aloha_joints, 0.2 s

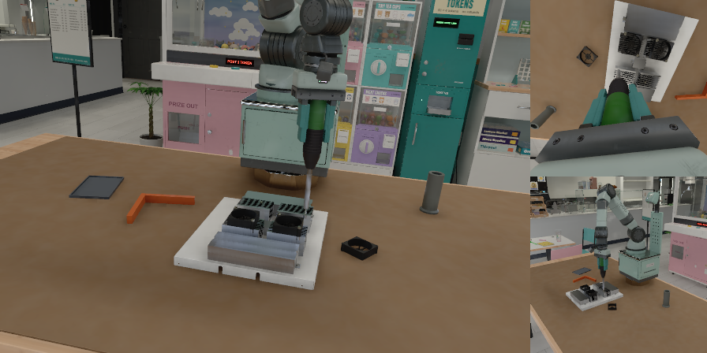R joints 23 34 52 122 -39 43 -146, 377 94 232, 0 0 -100, 34 -94 0, 37. Camera 1210 152 428, -93 -17 -33, -20 98 7
[0.406, 0.586, 0.905, 2.125, -0.688, 0.745, -2.541, 0.39]

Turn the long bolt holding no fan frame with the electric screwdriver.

[0.407, 0.583, 0.908, 2.122, -0.684, 0.754, -2.543, 0.00]
